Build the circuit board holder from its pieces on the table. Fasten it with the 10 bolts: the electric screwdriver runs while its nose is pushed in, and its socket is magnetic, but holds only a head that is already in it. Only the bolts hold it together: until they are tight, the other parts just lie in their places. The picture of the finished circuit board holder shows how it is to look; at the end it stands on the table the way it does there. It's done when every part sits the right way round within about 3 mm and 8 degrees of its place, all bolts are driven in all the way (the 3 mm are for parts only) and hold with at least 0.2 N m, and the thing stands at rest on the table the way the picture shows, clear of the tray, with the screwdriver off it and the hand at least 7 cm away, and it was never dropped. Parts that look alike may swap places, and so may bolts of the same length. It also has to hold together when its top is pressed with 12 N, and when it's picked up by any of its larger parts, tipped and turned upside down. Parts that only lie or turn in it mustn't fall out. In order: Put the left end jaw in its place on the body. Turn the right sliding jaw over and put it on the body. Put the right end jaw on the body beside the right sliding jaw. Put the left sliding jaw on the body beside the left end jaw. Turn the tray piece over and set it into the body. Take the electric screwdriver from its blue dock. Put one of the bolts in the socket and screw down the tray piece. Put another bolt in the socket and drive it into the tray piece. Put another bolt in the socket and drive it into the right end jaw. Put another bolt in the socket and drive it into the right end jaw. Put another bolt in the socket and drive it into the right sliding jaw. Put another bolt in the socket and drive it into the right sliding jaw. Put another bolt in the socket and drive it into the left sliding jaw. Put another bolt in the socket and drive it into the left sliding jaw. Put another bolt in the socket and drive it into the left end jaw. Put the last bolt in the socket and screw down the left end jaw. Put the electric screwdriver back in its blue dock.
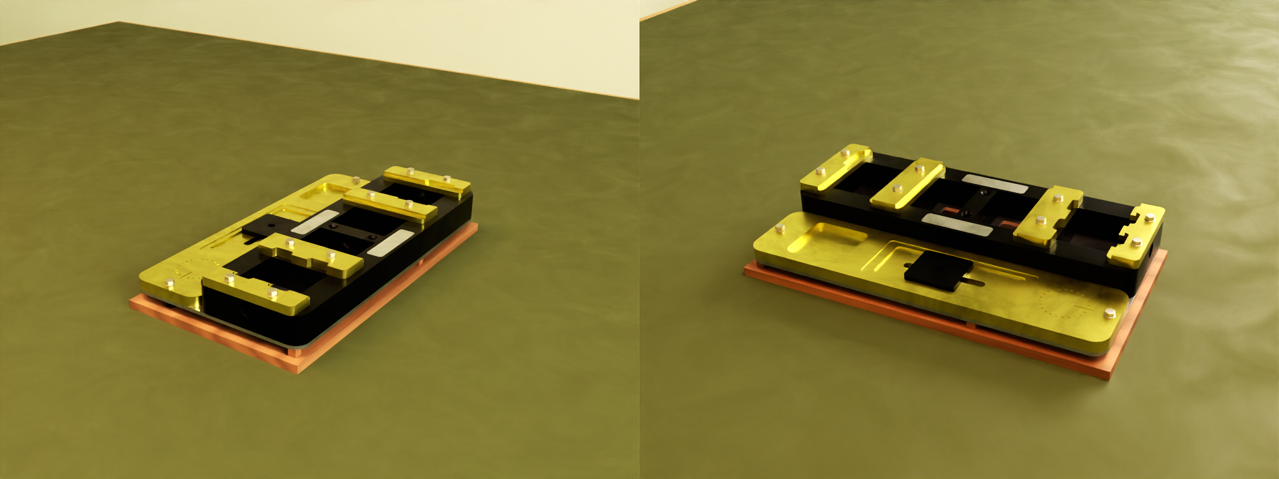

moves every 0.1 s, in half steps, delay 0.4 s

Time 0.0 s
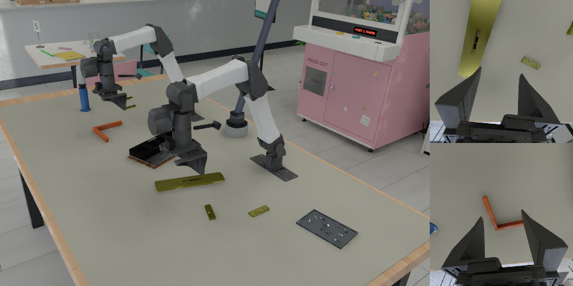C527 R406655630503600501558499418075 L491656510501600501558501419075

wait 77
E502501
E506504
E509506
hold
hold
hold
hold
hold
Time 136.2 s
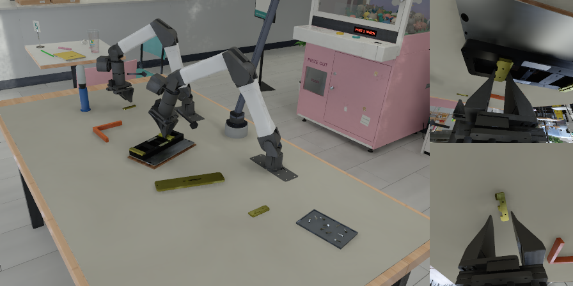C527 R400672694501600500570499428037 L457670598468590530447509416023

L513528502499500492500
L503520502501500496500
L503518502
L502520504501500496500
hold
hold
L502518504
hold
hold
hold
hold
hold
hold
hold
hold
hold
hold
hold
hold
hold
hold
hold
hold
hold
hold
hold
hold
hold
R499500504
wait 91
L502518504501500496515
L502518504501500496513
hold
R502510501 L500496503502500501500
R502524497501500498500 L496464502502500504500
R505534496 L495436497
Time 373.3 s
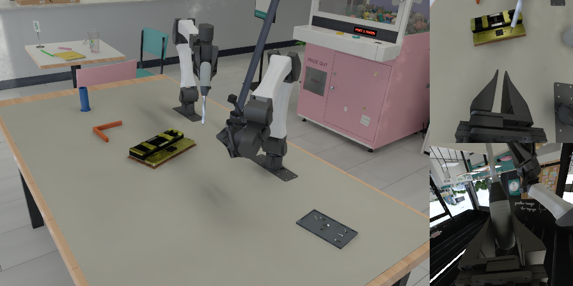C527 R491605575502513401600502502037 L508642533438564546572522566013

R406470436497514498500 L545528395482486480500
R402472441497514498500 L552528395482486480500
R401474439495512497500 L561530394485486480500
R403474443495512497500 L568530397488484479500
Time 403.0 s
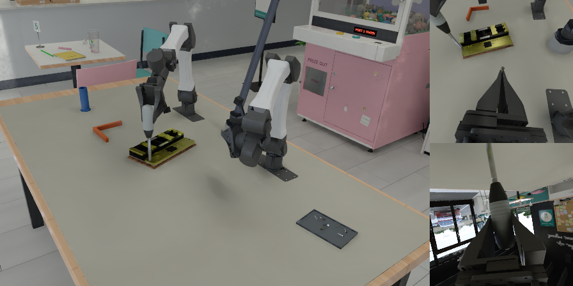C527 R447637553483551415598498479037 L510643549438549562577521560002

hold
hold
hold
R517670586
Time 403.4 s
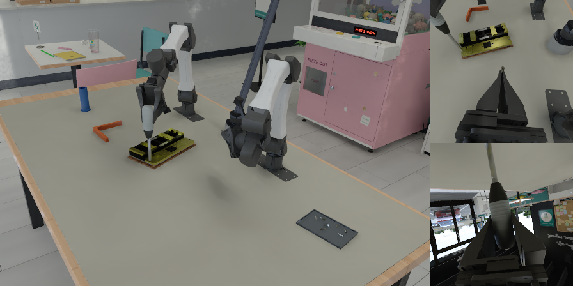C527 R447637553483550415598498479037 L510643549438549562577521560002

hold
hold
R517670586
hold
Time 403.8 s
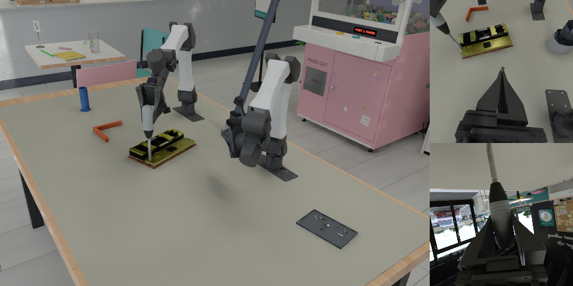C527 R447637553483550415598498479037 L510643549438549562577521560002

hold
hold
hold
hold
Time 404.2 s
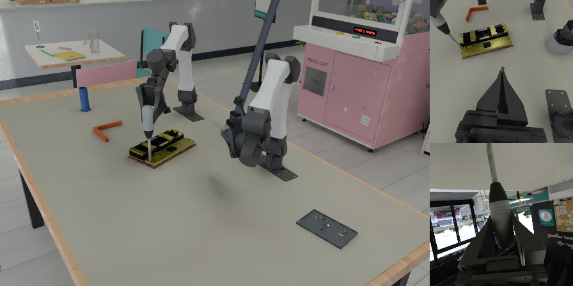C527 R447637553483550415598498479037 L510643549438549562577521560002

hold
hold
hold
hold
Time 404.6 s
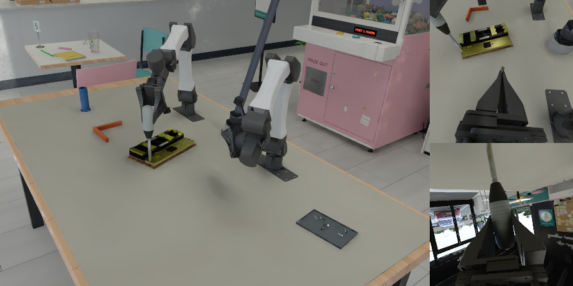C527 R447638553483550415598498479037 L510643549438549562577521560002

hold
hold
hold
hold
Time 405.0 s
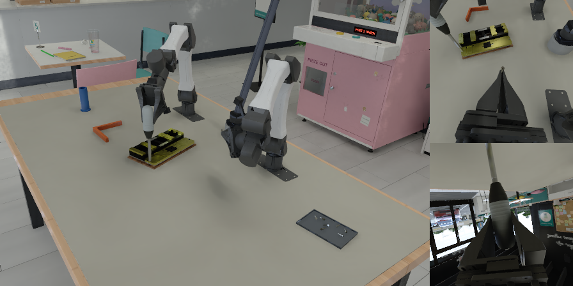C527 R447638553483550415598499480037 L510643549438549562577521560002

hold
hold
hold
hold
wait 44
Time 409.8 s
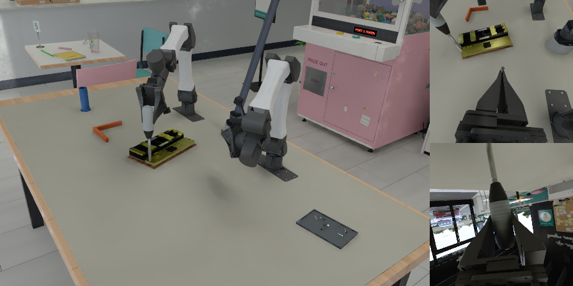C527 R447638553483550415598498480037 L510643549438549562577521560002

hold
hold
hold
hold
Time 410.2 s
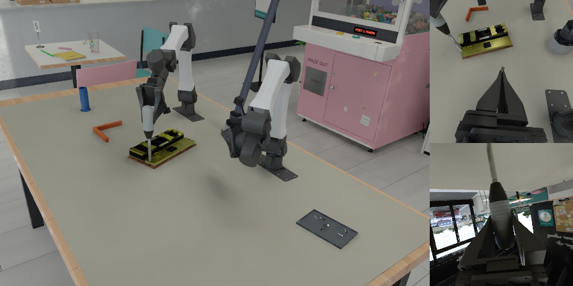C527 R447638553483550415598498480037 L510643549438549562577521560002

hold
R516668585
R512648572556502486500
R506618553543502488500
R502588536530502492500
R496556519518502496500
R494520508504502498500
R493480495493500500500
R492444484482500504500
R491408474471502506500
R492390473468502507500
R491382474
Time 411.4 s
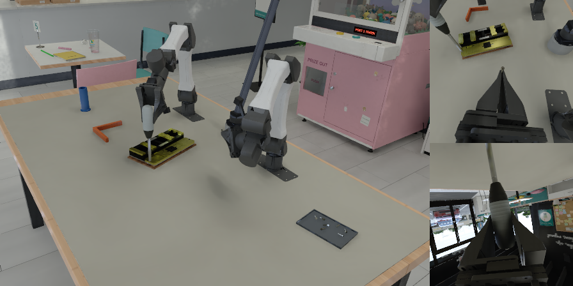C527 R446636553483549414598498480037 L510643549438549562577521560002

R491370474471500506500
R496362475
R517364483470498508500
R543374498469496510500
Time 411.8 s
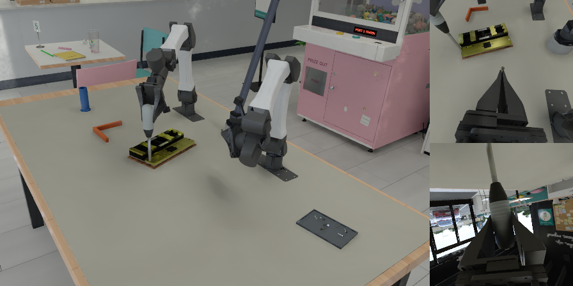C527 R447635553483548414598498480037 L510643549438549562577521560002

R574376510466492510500
R596368514456488510500
R603368521450486509500
R597374525449488506500
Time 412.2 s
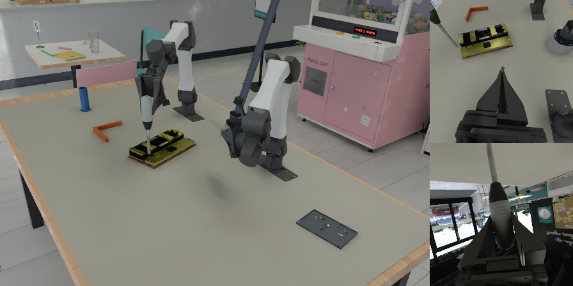C527 R448625552483546413598498480037 L510643549438549562577521560002

R591378535449488503500
R588380543450488501500
R585382553450488499500 L495498511
R582382558447488495500 L488500516500498500500
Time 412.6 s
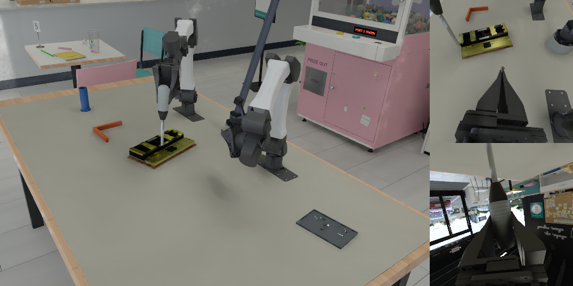C527 R465616557489536407599501488037 L510643549438549562577521560002

R579386566447488492500 L478496531
R574388572446488489500 L472490544500500503500
R564394572449490486500 L472488549
R550400567453490484500 L477490543503502502500
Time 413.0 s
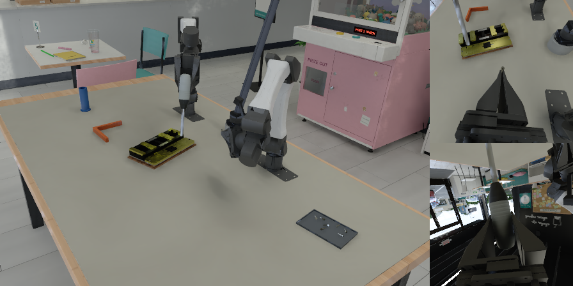C527 R481609566497524403600502497037 L510643550438548562577521560002

R535408552457492484500 L481492533
R521414537462496485500 L485494528503500502500
R509418521 L487494525503500502500
R504420512470500486500 L489496522
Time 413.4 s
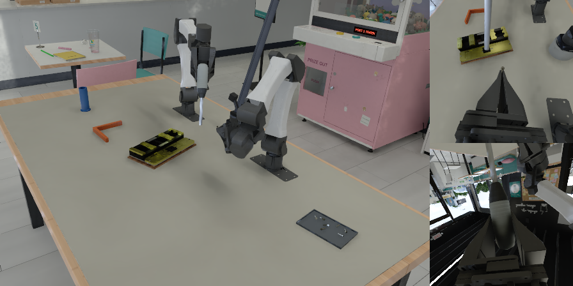C527 R495603579506509401600499506037 L505641557439548562577521560002

L494498515
hold
L499498504
L499498504
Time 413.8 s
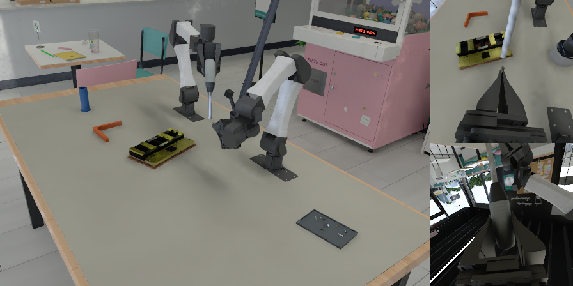C527 R499602585509503400600498509037 L502640562439547563578521559002

hold
hold
hold
hold
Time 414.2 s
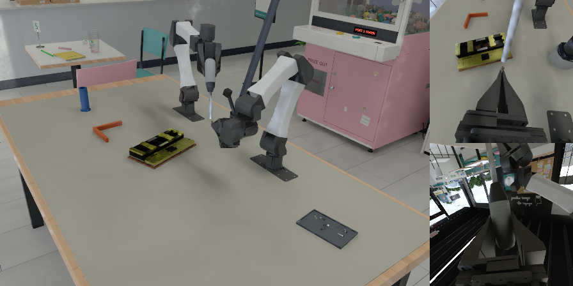C527 R499602585509503400600498509037 L502640563439547563578521560002

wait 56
L497494505
L495488507500502503500
L494484508499502504500
L491480506
L489480505
